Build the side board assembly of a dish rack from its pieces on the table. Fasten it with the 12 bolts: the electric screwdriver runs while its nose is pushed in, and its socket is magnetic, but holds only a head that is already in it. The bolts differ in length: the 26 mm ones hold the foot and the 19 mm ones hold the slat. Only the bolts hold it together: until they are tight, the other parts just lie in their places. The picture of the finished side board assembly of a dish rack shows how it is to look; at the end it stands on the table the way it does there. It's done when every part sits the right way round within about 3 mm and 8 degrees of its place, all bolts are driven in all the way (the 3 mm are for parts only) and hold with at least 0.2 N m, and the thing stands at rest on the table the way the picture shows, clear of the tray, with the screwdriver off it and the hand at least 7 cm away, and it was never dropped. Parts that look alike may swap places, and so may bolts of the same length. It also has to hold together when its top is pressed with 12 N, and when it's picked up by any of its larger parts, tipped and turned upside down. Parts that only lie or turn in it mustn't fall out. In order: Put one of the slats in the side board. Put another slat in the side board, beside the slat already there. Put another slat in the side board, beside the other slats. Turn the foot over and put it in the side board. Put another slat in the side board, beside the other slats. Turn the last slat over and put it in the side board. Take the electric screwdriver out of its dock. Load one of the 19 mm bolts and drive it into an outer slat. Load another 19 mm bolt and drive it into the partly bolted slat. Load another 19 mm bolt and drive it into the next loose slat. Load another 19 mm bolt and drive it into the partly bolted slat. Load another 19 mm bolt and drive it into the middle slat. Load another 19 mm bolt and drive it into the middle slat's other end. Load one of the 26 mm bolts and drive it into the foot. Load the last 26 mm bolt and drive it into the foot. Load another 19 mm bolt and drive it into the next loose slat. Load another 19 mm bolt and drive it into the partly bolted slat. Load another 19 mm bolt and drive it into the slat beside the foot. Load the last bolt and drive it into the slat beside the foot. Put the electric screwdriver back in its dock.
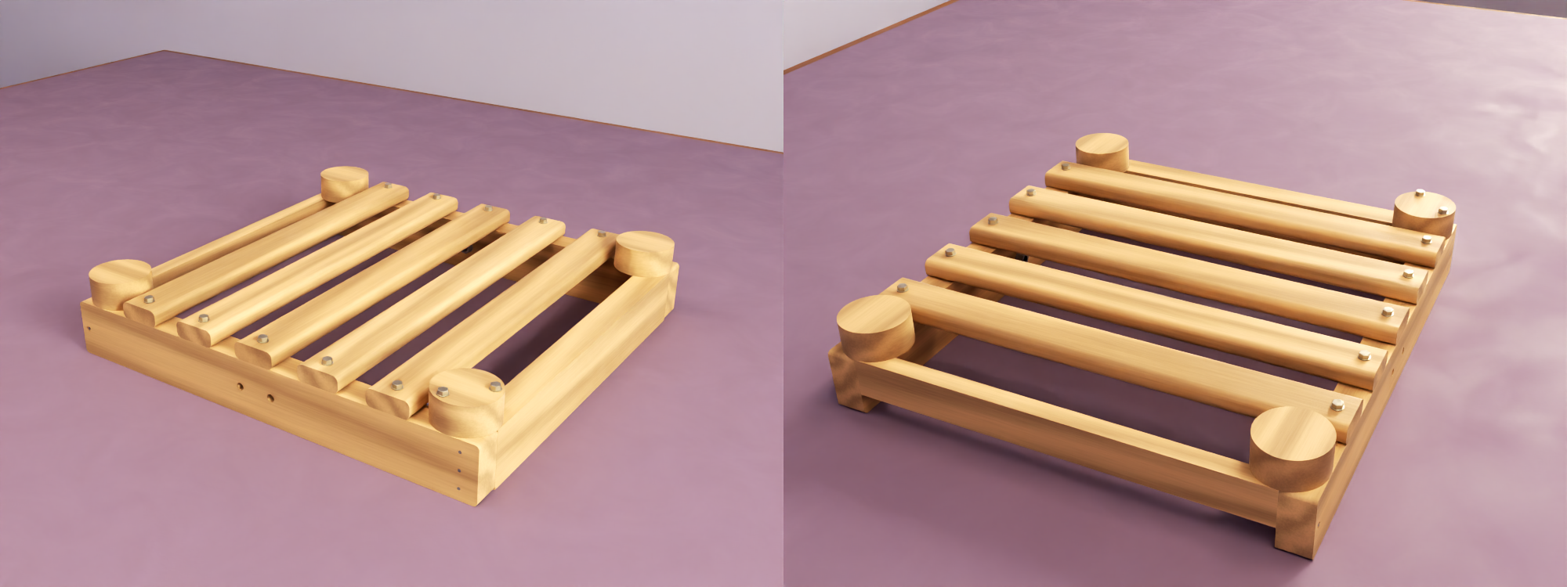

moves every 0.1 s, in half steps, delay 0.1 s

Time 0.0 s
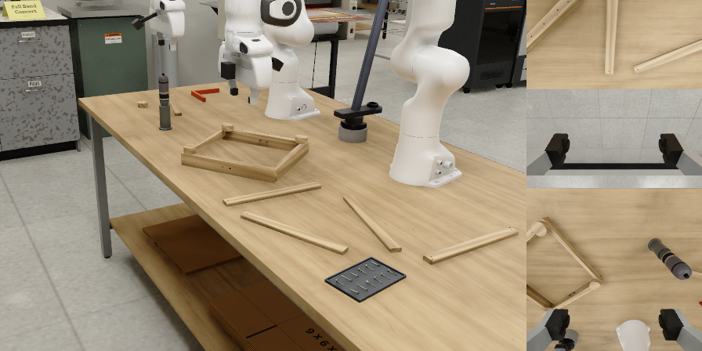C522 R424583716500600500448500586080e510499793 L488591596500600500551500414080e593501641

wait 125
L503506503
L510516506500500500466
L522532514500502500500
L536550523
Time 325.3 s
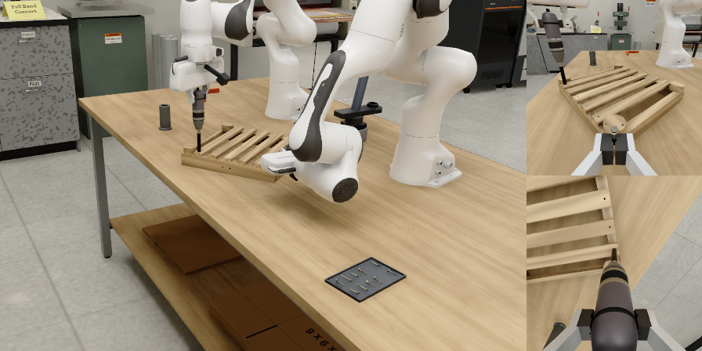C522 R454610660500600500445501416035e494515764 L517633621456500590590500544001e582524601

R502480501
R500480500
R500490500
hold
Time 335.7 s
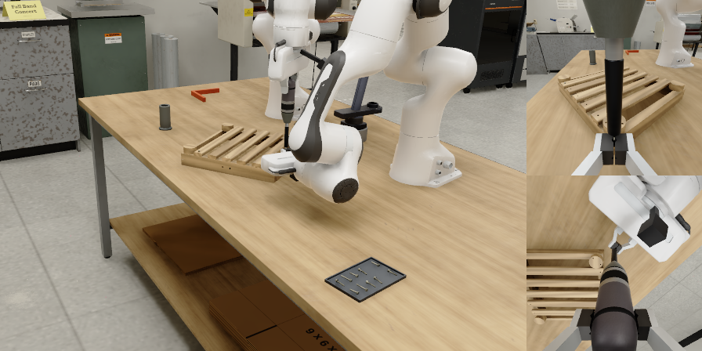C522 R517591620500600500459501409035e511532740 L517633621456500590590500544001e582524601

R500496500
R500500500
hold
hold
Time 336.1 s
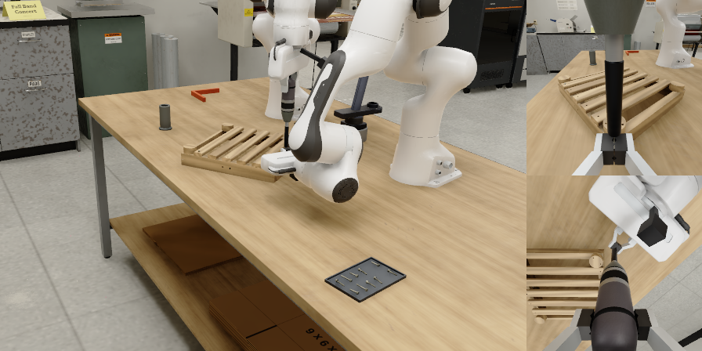C522 R517591620500600500459500409035e511531740 L517633621456500590590500544001e582524601

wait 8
L500500500500500500514
L500500500500500500511
hold
R500498500
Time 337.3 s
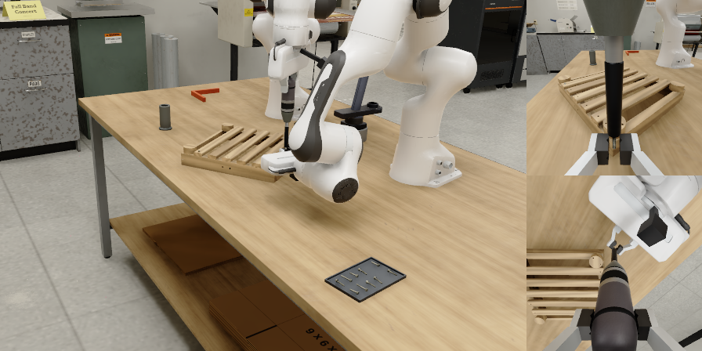C522 R517591620501600500459501409035e511531740 L517633621456500590590500544014e582524601

L500500497
R499492502 L502500491
R498492506 L509500481498500499500
R493490520500504500500 L517504462494500495500
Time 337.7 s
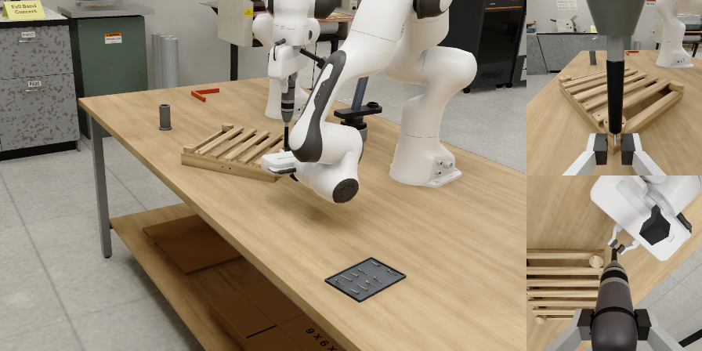C522 R517590621500600500459500409035e510531740 L518633619456500590590500544011e582524600

R487494539500508500500 L523506440487500491505
R478494565500512500500 L528512421478500483500
R471500586500514500500 L533514407470500477500
R466504597500516500500 L535518398465498473497
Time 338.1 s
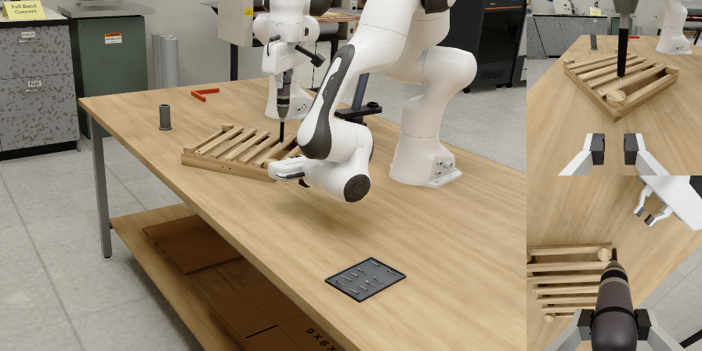C522 R514590630500600500453500412035e509523747 L522635607457515589590497544016e584522601

R465506602501516498500 L536518394461498472500
R463506603501516498500 L538520395460498470500
R463506603503518500500 L536520394458496472500
R466506603502518501500 L536522391458494472500
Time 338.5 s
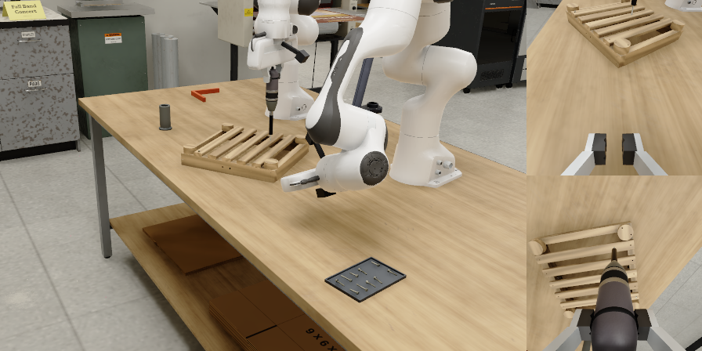C522 R506592652501600499443500418035e510509765 L530639584461546580587491548013e587518604

R465506602502518501500 L536520391458494472500
R465506602503518500500 L539520391457494470500
R465508602503518500500 L541520392457494470500
R465506602500516500500 L540520389457492473500
